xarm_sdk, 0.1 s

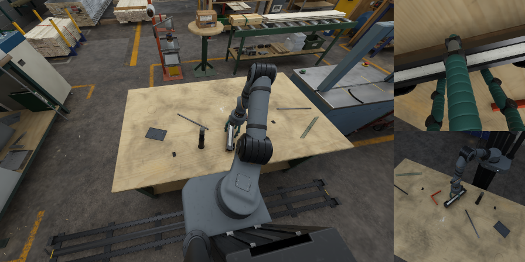R 507 -207 45, 0 1 -100, 99 15 0, 80. Base. Camera 10 156 867, 55 -10 -83, -18 -98 0
arm.set_servo_cartesian([506.9, -206.8, 44.8, -179.8, -0.5, 98.3])
arm.set_gripper_position(532)
base.move(0.0, 0.0, 0.0)

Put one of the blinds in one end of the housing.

arm.set_servo_cartesian([506.9, -206.8, 46.8, -179.8, -0.5, 98.3])
